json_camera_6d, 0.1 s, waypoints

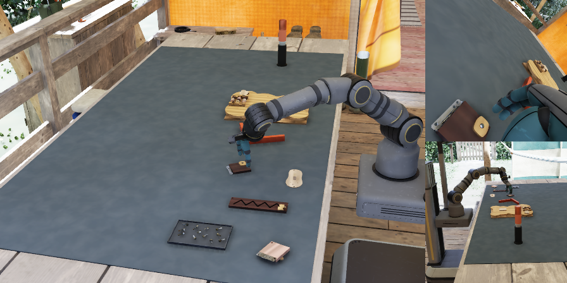R 98 50 1628, 4 87 48, -22 -46 86, 61, tips 13 3 104, 18 76 105, 3 76 105. Base. Camera 831, -4 -89 -46
{"arm": {"position": [0.098, 0.050, 1.628], "rotation": [-0.975, 0.140, -0.172, -0.218, -0.464, 0.858], "gripper": 0.061, "thumb": [0.013, 0.003, 0.104], "index": [0.018, 0.076, 0.105], "middle": [0.003, 0.076, 0.105]}, "base": [0.000, 0.000, 0.000]}

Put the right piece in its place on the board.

{"arm": {"position": [0.093, 0.072, 1.641], "rotation": [-0.972, 0.145, -0.185, -0.232, -0.463, 0.855], "gripper": 0.060, "thumb": [0.013, 0.002, 0.104], "index": [0.018, 0.076, 0.105], "middle": [0.003, 0.075, 0.105]}, "base": [0.000, 0.001, 0.000]}
